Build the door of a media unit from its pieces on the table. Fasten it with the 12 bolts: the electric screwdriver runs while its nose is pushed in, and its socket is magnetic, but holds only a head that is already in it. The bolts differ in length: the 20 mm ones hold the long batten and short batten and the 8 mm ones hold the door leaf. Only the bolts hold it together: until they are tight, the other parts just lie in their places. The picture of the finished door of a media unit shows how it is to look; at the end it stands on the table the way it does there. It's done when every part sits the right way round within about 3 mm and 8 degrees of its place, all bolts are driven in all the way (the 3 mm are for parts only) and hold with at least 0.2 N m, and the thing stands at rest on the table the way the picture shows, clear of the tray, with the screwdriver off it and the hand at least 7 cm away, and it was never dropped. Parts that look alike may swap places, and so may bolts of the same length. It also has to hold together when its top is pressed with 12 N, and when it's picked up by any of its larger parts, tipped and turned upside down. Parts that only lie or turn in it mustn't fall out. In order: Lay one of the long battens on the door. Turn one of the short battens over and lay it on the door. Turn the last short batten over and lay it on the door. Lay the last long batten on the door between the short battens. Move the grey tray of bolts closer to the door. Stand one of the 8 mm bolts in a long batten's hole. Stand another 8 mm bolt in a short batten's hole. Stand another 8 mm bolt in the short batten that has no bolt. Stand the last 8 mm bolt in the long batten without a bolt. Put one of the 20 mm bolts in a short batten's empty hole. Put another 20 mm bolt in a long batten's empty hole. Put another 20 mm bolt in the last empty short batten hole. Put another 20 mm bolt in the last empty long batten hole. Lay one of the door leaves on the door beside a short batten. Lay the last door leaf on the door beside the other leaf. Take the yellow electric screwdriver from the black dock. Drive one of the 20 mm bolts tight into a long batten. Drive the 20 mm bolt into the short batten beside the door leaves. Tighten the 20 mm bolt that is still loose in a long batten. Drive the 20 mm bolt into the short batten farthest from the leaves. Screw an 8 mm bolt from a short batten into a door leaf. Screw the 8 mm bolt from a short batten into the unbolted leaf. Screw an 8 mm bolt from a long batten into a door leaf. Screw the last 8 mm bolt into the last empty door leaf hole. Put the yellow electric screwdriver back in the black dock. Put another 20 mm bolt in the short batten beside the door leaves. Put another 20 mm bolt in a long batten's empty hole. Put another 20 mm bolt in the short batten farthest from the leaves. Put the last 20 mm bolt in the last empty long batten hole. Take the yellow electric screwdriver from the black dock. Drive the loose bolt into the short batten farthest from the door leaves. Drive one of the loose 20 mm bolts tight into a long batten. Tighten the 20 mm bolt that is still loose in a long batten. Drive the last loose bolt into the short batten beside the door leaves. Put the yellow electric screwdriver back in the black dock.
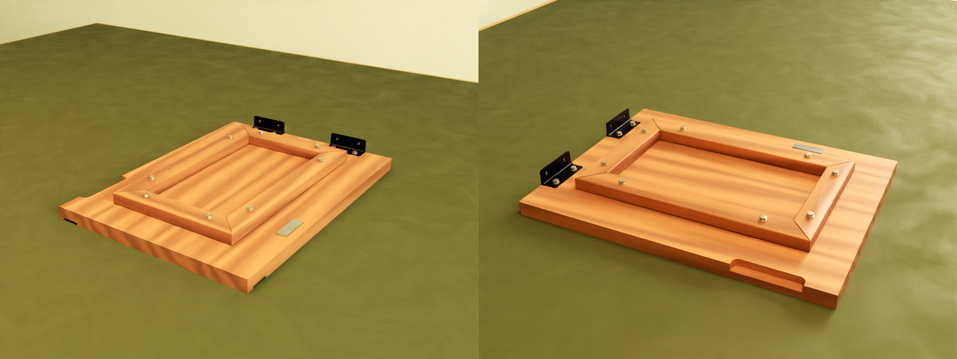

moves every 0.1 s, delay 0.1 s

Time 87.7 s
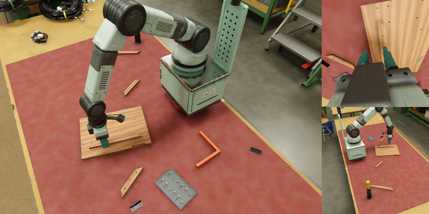C550 R437718382500600499471501596044e471592411

R504507482
R502503492500501500505
hold
hold
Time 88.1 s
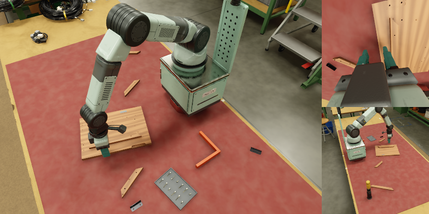C550 R438720377500600500474500597049e473594408

R500500500500500500497
hold
hold
hold
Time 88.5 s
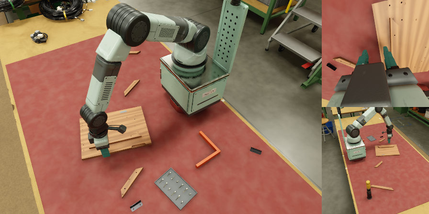C550 R438720377500600500474500597046e473594408

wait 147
R500500502500499500500
R502501513500497500500
R504502526500495500500
R505502538500492500500
R506501546500490500500
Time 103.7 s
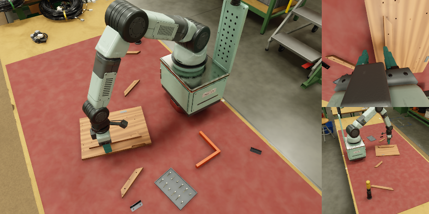C550 R439721384500600500469500595046e472593410

R508500551500489500500
R511498552500489500500
R511498555500489500500
R510500555500489500500
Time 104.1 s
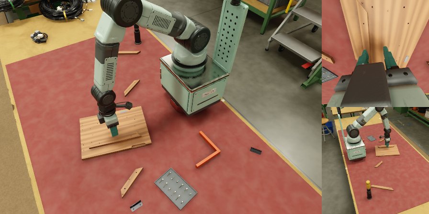C550 R443720409500600499452500588046e466585425

R510500553500489500500
R510500552500489500500
R509500553501489500500
R509500552501490500500
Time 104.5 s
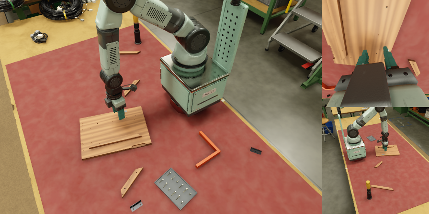C550 R447721431499600499439500579046e462582439

R509499552500490500500
R509499552500489500500
R510500553501489500500
R511501553501489500500
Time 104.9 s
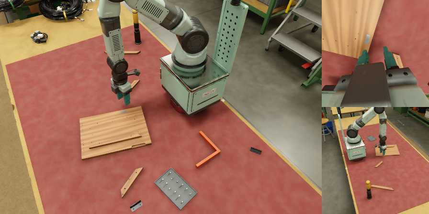C550 R450720450499600499428500570046e460581450

R510501554500489500500
R509502555500489500500
R509502553500490499500
R508501548501490500500
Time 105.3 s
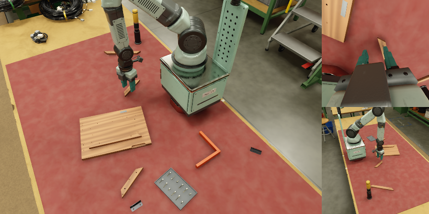C550 R455721475500600499417500556046e458581472

R506500540501492500500
R505499527500494500500
R502499514
hold
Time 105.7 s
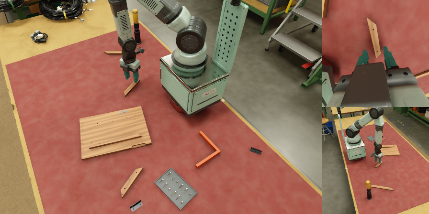C550 R457721488500600499412500548046e460581483

hold
hold
hold
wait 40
R499504498500500500493
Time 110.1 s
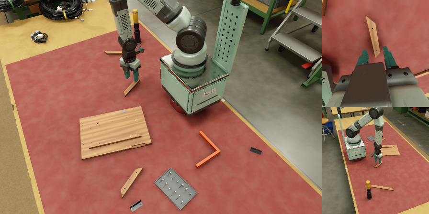C550 R457721488500600500413500548046e460581483

R496511494
R494518491501500500488
R494520491
R496519494
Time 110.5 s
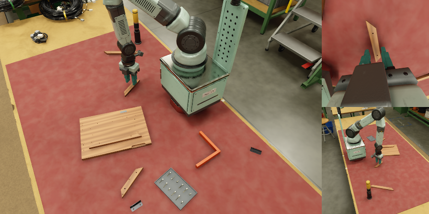C550 R455726485500600500413500549034e456585479

R499516497
R500512499
R500510499
R500507499
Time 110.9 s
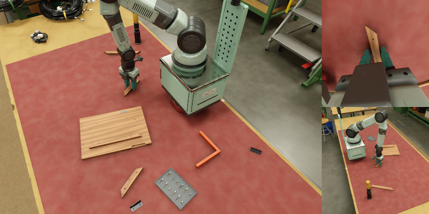C550 R455733484500600500413500549034e449593474

R500504500
R500501500
hold
R500500500500501500466
hold
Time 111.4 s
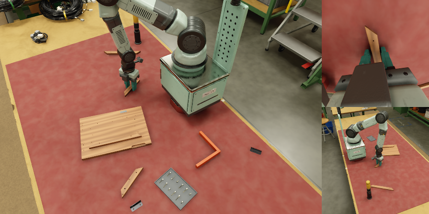C550 R455734484500600500413499549034e449594474

hold
hold
hold
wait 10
R500494500
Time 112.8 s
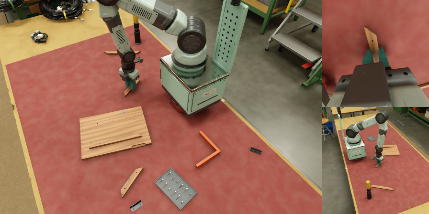C550 R455734484500600500413499549022e449594474

R500482501
R499474499500502500500
R496471494500505500500
R492474485500513500500
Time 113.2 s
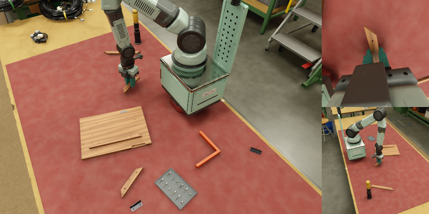C550 R454725483499600501415499552022e456585476

R486478473499523500500
R481485463499531500500
R477490457500535499500
R475493453500538500500
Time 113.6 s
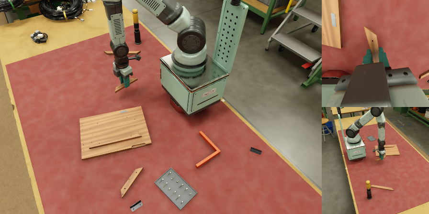C550 R447718469500600500442500582022e460578470

R475493453500539500500
R476494454499539500500
R477496455499538500500
R477500456500538500500
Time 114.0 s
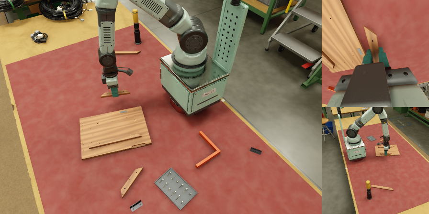C550 R438715452500600500488500599022e461578458

R477502456500538500500
R477504456500538500500
R476508455500538500500
R475510455500538501500
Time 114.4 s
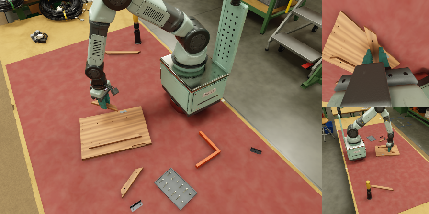C550 R427717431501600500549500587022e461584436

R476511455500538501500
R477511455500538501500
R478510456500537500500e504527464
R482510463500532500500
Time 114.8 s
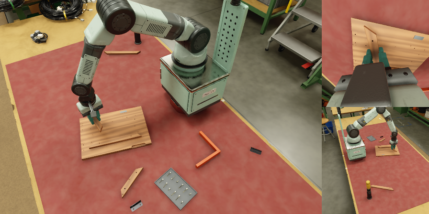C550 R418721412500600500587500549022e463595419

R487510472499524501500
R493512482499514501500
R496514492500506500500
R498512498500502500500
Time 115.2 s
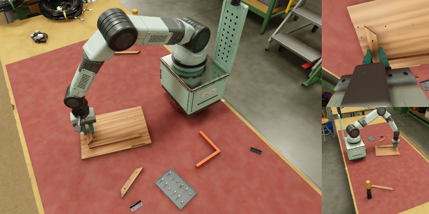C550 R414726403500600499596500527022e463602413

hold
hold
R500500501
hold
hold
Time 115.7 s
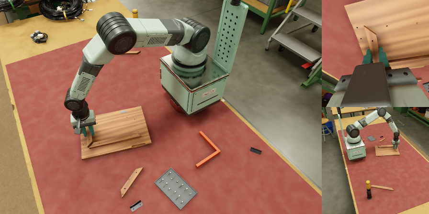C550 R414728403500600499596501526022e462604412

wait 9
R501501500
R502502500501501500500
R502503500
R501503500
R500504500
